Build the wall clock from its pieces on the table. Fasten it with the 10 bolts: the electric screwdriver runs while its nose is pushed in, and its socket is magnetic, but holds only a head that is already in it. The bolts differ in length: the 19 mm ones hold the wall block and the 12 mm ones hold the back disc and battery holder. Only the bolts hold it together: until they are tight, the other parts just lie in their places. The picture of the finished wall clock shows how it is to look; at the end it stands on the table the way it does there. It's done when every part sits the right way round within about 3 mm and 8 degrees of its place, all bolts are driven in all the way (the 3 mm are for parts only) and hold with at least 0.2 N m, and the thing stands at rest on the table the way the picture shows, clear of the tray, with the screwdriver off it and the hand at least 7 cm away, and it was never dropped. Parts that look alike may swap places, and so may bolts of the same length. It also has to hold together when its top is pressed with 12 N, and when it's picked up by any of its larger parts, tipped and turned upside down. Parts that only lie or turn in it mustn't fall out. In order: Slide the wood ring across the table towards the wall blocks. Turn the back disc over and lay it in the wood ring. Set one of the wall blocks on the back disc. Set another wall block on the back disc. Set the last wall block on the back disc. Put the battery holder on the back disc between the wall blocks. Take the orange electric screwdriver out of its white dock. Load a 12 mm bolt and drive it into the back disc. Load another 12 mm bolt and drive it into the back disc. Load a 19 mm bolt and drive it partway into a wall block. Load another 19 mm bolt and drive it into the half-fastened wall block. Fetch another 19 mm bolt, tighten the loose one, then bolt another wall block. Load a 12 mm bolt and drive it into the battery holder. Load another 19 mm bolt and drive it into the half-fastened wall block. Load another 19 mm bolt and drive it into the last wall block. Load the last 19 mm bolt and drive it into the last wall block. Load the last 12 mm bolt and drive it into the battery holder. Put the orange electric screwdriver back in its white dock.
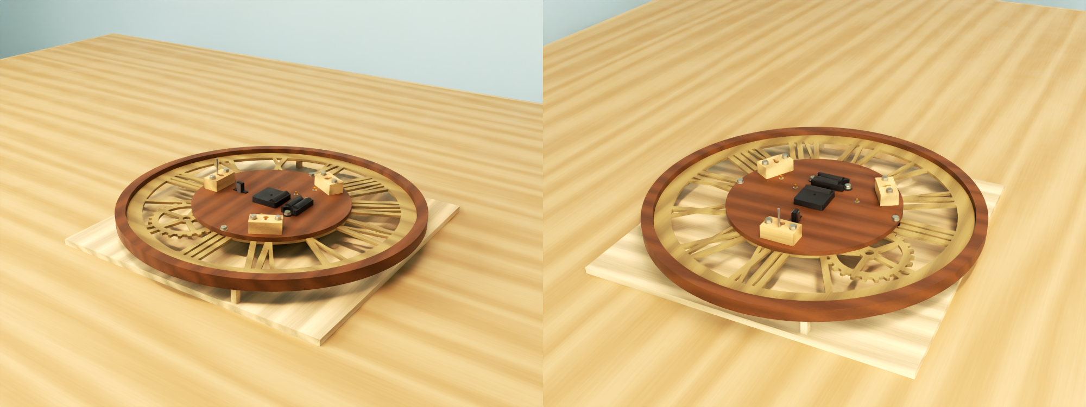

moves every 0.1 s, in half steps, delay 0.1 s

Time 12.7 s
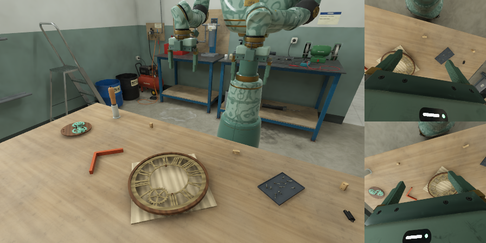C528 R496553467500600500587500450110e519498536 L560556434500600500587500451110e621498474

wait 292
L498496494498502501500
L490484478493504504500e506498479
L478466457489508509500e512496456
L472448440486514514500e519490432
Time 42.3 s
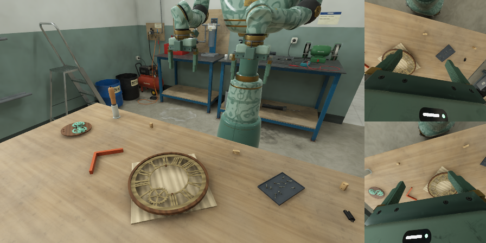C528 R496553467500600500587500450110e519498536 L558553429496600496585501448110e622497469

L467430426481520515500e527482410
L469416422479524516500e533468391
L481410424480528513500e542454379
L497408430482530509500e549436371
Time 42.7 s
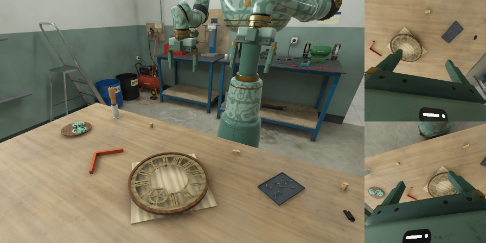C528 R496553467500600500587500450110e519498536 L552538415485598484576501436110e626493454

L521414441488528503500e557418373
L546422450493526497500e567400381
L573434458499520491500e574386395
R501498502 L598442466504512485500e582380417
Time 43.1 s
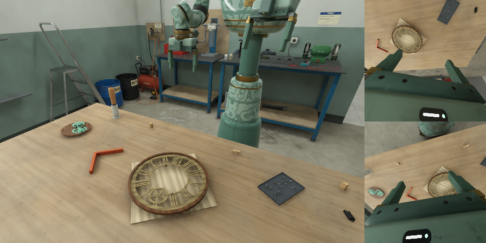C528 R496553467500600500587500450110e519498536 L561519402481596479561494421110e643470421

L616450476511502483500e584380439
L624456487517494482500e584386461
L623460497519488482500e580398480
L613464507520484487500e574412496
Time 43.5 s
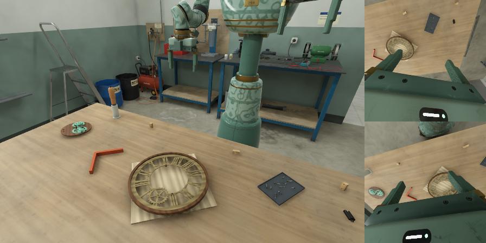C528 R496553467500600500587500450110e519498536 L583510398492599486561494421110e657451413

L595470516518484491500e564430506
L574476518516484492500e550448510
L552484516514488496500
L529490512509492496500e519480507
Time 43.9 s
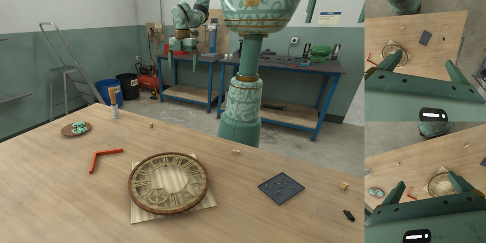C528 R496553467500600500587500450110e519498536 L603504401499600498570500429110e673435415

hold
hold
L500500500500500500500
hold
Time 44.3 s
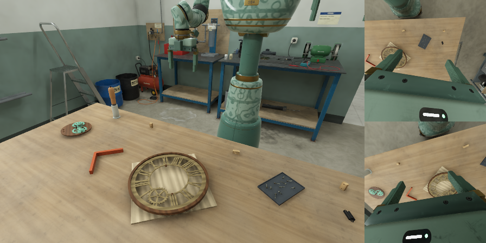C528 R496553467500600500587500450110e519498536 L604503402500600500571500430110e674433415

hold
hold
hold
hold
R501498497
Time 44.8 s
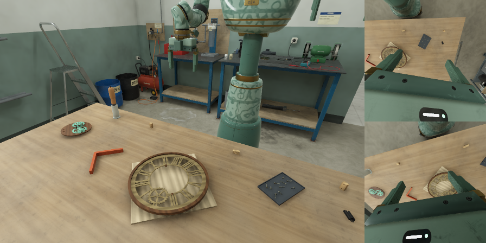C528 R496553467500600500587500450110e519498536 L604503402500600500571500430110e674433415

R504492485497494499500
R511480462492482498500e483500482
R516464434487468499500e468494471
R525448411483456499500e458486458
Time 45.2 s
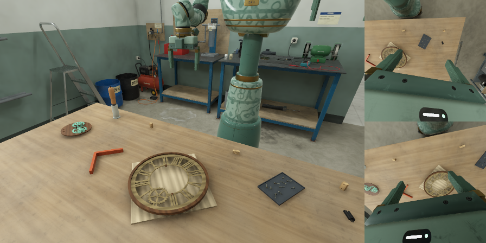C528 R498549459501600495593497462110e516497532 L604503402500600500571500430110e674434415

R534436400478444500500e448476448
R543428399478434500500e438468440
R546422407481426503500e430456434
R547422418484420506500e426444432
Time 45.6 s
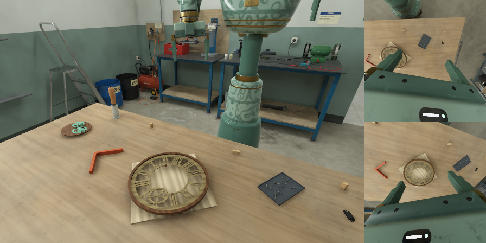C528 R507534437505598481599497510110e503490519 L604503401500600500571500430110e674434415

R540426437488418508500e425432435
R527436458495420511500e424422440
R512446478501426512500e426414446
R494456494506432513500e432410456
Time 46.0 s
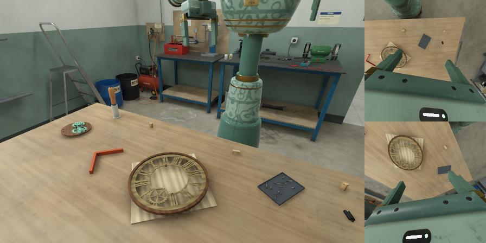C528 R513520427508598482577506564110e487474506 L604503401500600500571500430110e674434415

R477464508509440513500e439408466
R462470516513450513500e446408476
R454474521514462510500e455414482
R451474521513470508500e463424491
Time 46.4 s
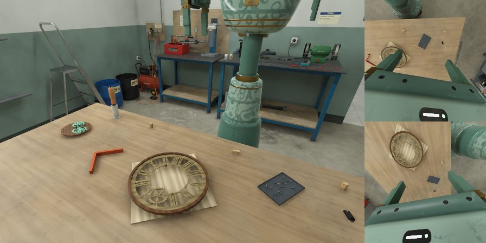C528 R508514429504600491549506587110e478460501 L604503401500600500571500430110e674434415

R454478521512478507500e471438496
R462482518511484505500e479450497
R473488513507490503500
R486492507e493482500
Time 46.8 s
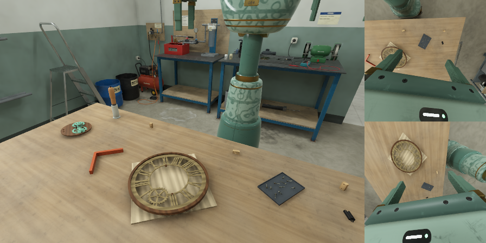C528 R499510433500600499535501594110e471446500 L604503402500600500571500430110e674434415

hold
R500498500
hold
hold
hold
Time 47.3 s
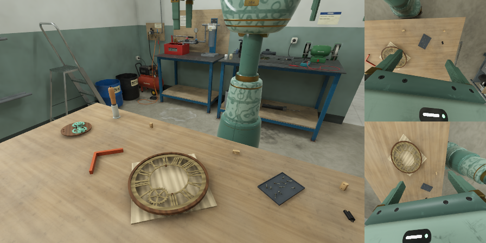C528 R497510433500600500534500594110e470443500 L604503401500600500571500430110e674434415

hold
R499504503 L501504502
R501512502 L501512502
R500518500e501522497 L501518502e500522500
R500524500 L500524500e502534499
R501532502 L500530500e502538499
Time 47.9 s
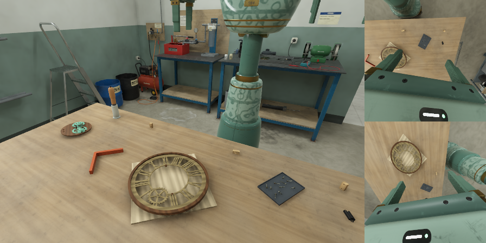C528 R497513433500600500534500594110e470448500 L604507402500600500571500430110e674438415

R500534500 L500536500e500540500
R500540500e501538497 L499542503e500544500
R500546500e502546499 L499548503e500550500
R499554503e500554500 L501552502e501558502
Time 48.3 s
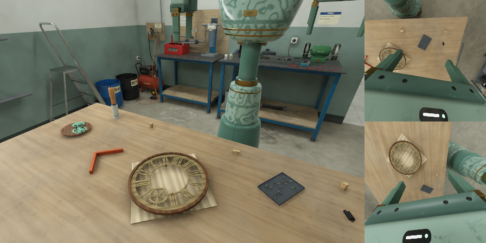C528 R497521433500600500534500594110e470457500 L604515402500600500571500430110e674448415

R499558503e500560500 L500556500e501562502
R500562500e499564498 L500562500e502566499
R500566500e498568497 L500566500e502570499
R500570500e493572497 L501570502e502574496
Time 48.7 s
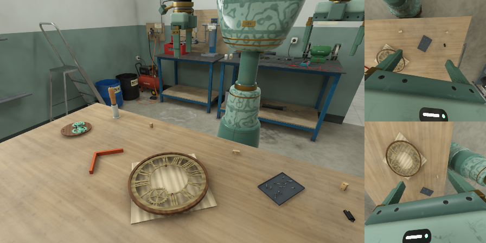C528 R497535433500600500534500594110e471470500 L604528402500600500571500430110e674462416

R501572502e489578495 L501572502e503576493
R501574502e487582494 L501574502e503580491
R501576502e482586491 L500576500e504584488
R502578499e476588489 L500578500e506586484
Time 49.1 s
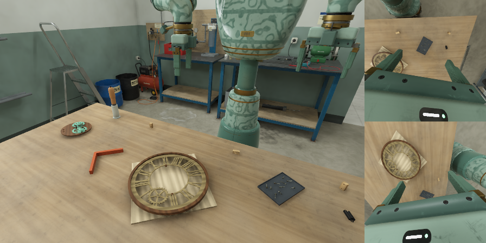C528 R497551433500600500534500594110e473486501 L604545402500600500571500430110e673478417

R500578500e469592487 L500578500e508588480
R500578500e463596484 L501578502e509592474
R500578500e456600481 L501576502e511594469
R500576500503500501500e448602479 L501576502e513594462
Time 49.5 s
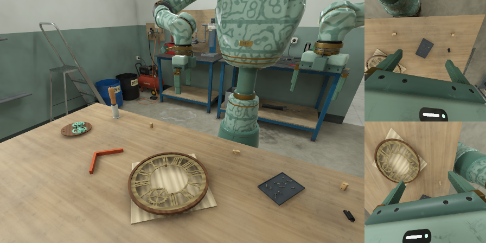C528 R497566433500600499534500594110e475498501 L604560402500600500571500430110e673490419

R503574501e441606477 L501574502e516596458
R502572499e433608475 L500572500e518598452
R500570500e425610473 L500568500e519600446
R499566498e418612471 L501564502e523600441
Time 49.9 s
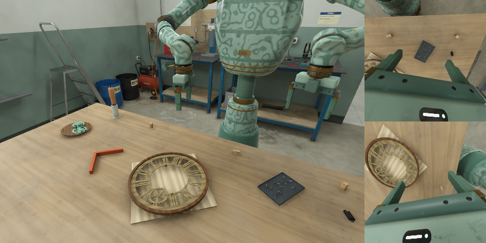C528 R497585433501600500534500594110e477515502 L604578401500600500571500430110e672509421

R502562499e411612468 L501562502e525598437
R502558499e406612467 L501556502e527598432
R502552499e402610465 L501552502e527596429
R501546497e399608464 L501546502e529592428
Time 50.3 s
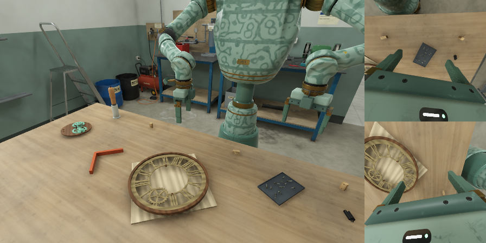C528 R497596434501600500534500594110e477524502 L604590402500600500571500430110e671518421

R501540497e398604462 L501540502e529588425
R501536497e395598462 L503534501e529582425
R500530500e397590461 L503528501e529576425
R502524499e401582463 L501522502e529570428
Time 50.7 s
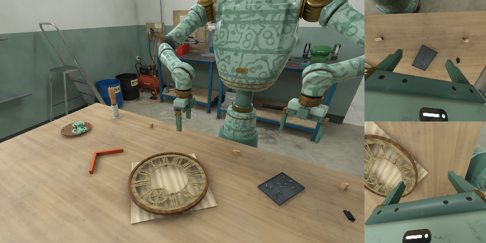C528 R497606433500600499534500594110e476534501 L604599402500600500571500430110e672528420

R501516497e405572462 L501516502e525560430
R502508499e412562465 L500510500e523550434
Re418550468 Le522540440
R500500500500500500500e427540470 L503500501e521532448
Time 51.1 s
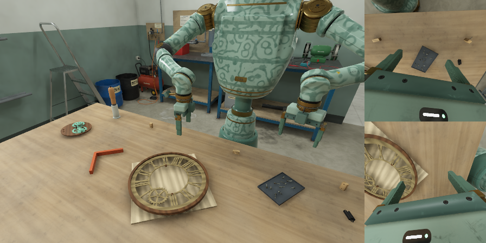C528 R497610433500600500534500594110e471541500 L604603402500600500571500430110e673535417

Re436532473 Le517524453
R500500500e447526475 Le512518461
Re455524475 Le512516463
Re453526476 Le512518463
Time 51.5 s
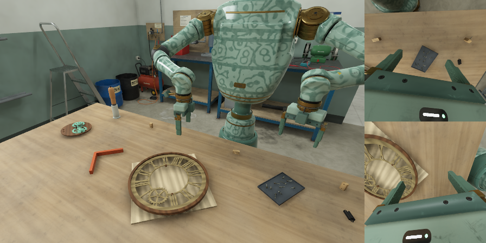C528 R497609433500600499534501594110e469542499 L604603401500600500571500430110e674536416

L500500500
hold
hold
hold
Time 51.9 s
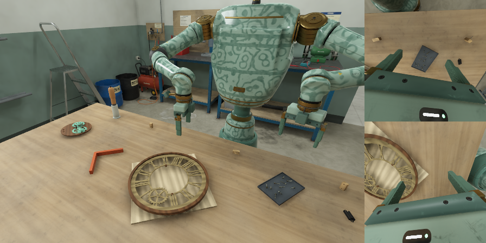C528 R497609433500600500534500594110e467543498 L604603401500600500571500430110e675537414

hold
hold
hold
hold
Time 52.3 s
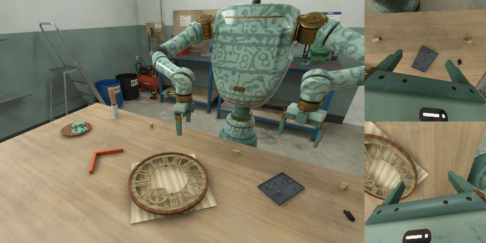C528 R497609433500600500534500594110e467543498 L604603401500600500571500430110e675537414

hold
hold
hold
hold
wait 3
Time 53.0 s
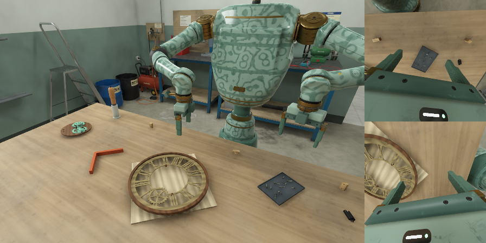C528 R497610433500600500534500594110e467543498 L604603401500600500571500430110e675537414

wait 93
R501500497500500500460
R498504487500500500460
R495512474500500500460
R491524461500500500460
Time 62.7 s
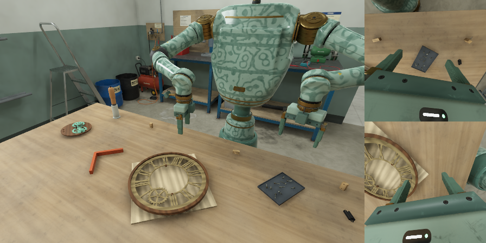C528 R497610431500600500534500594070e469544496 L604603402500600500571500430110e675537414

R488532453500498500460
R489536455500498500483
R493534464498500501500
R496530479
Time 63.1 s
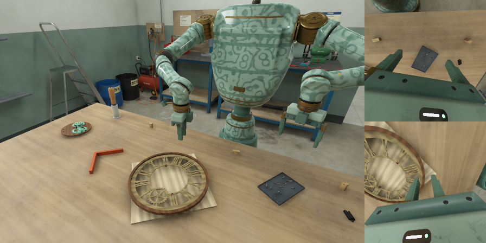C528 R495618422501600501533499594024e476547489 L604603401500600500571500430110e675537414

R497524492
R499514498
R499506498
hold
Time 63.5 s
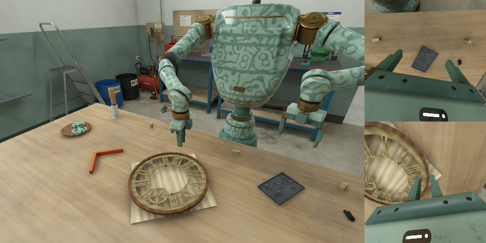C528 R494622420500600500534500594024e478549488 L604603401500600500571500430110e675537414

hold
R501500502
hold
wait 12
R501508502
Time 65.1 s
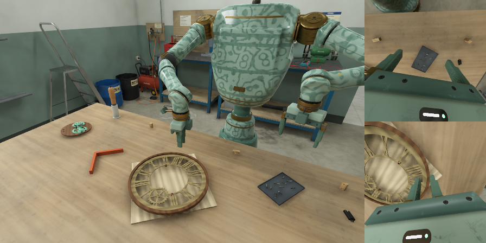C528 R494622420500600500534500594024e478549488 L604603401500600500571500430110e675537414

R501518502
R501534504
R502548506
R502548506
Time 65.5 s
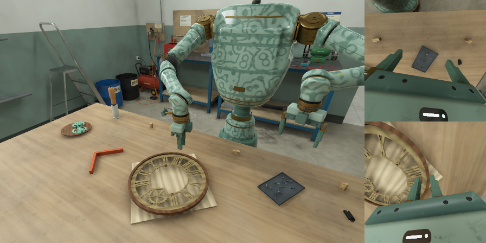C528 R494627420500600500534500594024e480551488 L604603401500600500571500430110e675537414

R501540504
R499530503
R499522503
R501514502
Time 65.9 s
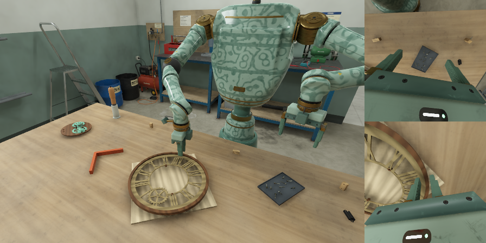C528 R494636421500600500534500594024e483555488 L604603401500600500571500430110e675537414

R502508499
R502504499
hold
hold
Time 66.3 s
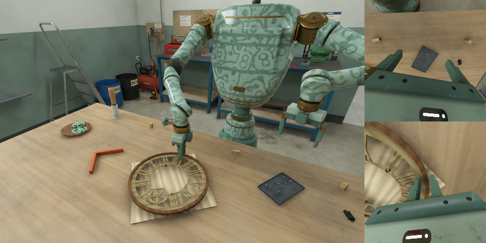C528 R495638421500600500534500594024e484556488 L604603402500600500571500430110e675537414

R501502502500500500486
hold
hold
hold
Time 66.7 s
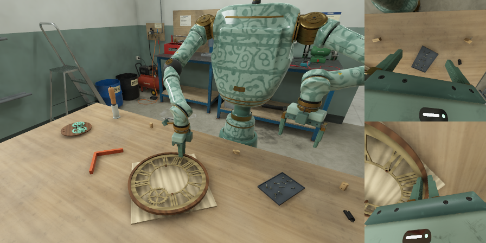C528 R495638421500600500534500594014e484556488 L604603402500600500571500430110e675537414

R499504503503500501495
hold
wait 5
R503504508
R506504516
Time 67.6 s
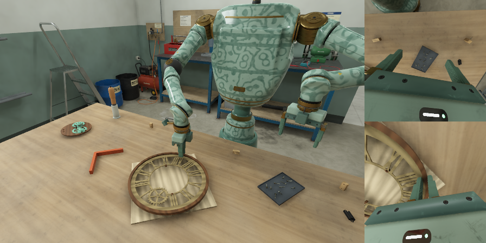C528 R495637421500600500534500594013e484556488 L604603402500600500571500430110e675537414

R508506526502500499506
R512508540
R516512549
R517508554
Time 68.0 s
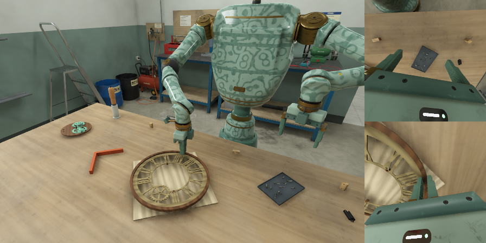C528 R497637426500600499534501594012e480556493 L604603401500600500571500430110e675537414

R518506560
R519508564
R520508566
R523506567
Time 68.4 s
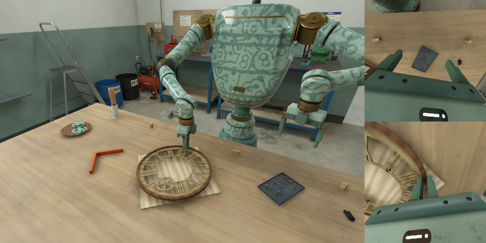C528 R500637438500600499534501594011e474557502 L604603401500600500571500430110e675537414

R524506565
R522508562e484500530
R519508557
R517510551
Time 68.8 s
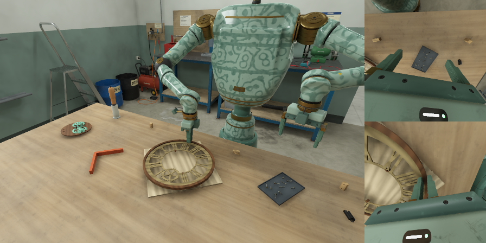C528 R504637448500600499534501594011e471557507 L604603401500600500571500430110e675537414

R514510543
R513510537
R510508529
R507508522
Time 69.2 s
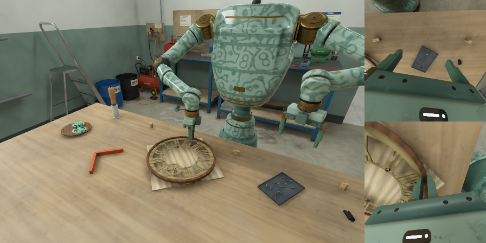C528 R507637455500600499534501594012e469557512 L604603401500600500571500430110e675537414

hold
hold
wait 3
R503512512504500499515
R503512512504500499509
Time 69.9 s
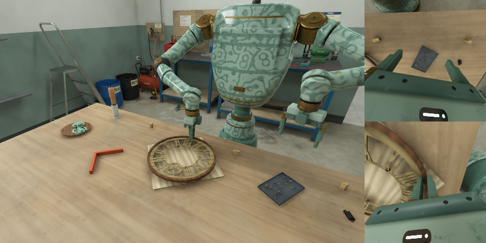C528 R507637455500600499534501594012e469557513 L604603401500600500571500430110e675537414

hold
R502506506502498499500
R501502504
R498492501500500500500
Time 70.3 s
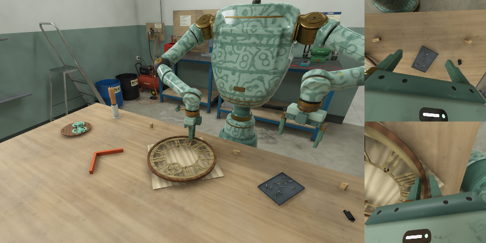C528 R507638456500600499534501594022e469558513 L604603401500600500571500430110e675537414

R499480498
R499466496
R501450497
R501432497
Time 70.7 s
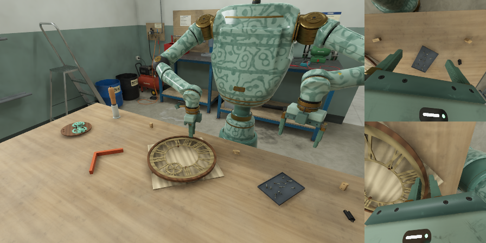C528 R507631456500600499534501594021e467555513 L604603401500600500571500430110e675537414

R500430500
R499448503
R499470503
R500486500
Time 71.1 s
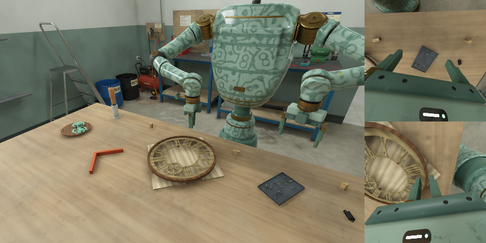C528 R507620456500600499534501594021e463549512 L604603402500600500571500430110e675537414

hold
hold
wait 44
R495492503
R484482506
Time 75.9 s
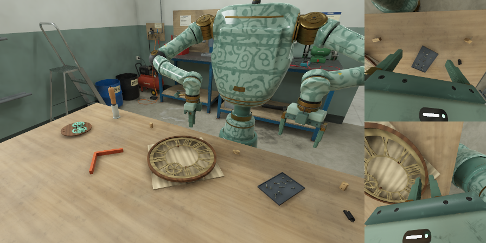C528 R507619456500600499534501594021e463549512 L604603401500600500571500430110e675537414

R472466509
R462452516
R450440519
R442432522
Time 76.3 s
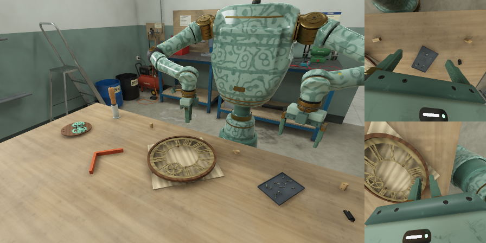C528 R500611458500600499534501594021e458542518 L604603401500600500571500430110e675537414

R441428523
R441428523503500501500
R441428523
R441428523
